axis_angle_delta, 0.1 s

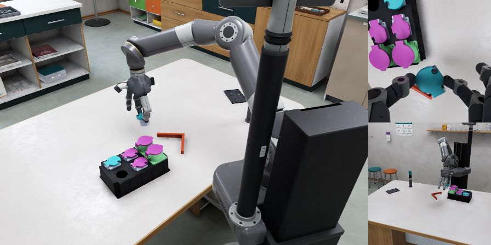R 547 343 190, -10 -2 -99, 98 19 -10, 50, tips 0 -38 176, 30 95 176, 0 35 178, -30 95 176. Base. Camera -562 485 915, 79 -23 -57, -28 -96 1

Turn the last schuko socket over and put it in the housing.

position: -2.7 1.5 0.1; rotation: -0.03 0.07 1.00 19.7; gripper: 3.5; thumb: 0.0 1.4 -0.3; index: 0.0 0.0 0.0; middle: 0.0 -2.1 -0.6; ring: 0.0 0.0 0.0
base: 0.0 0.0 0.0
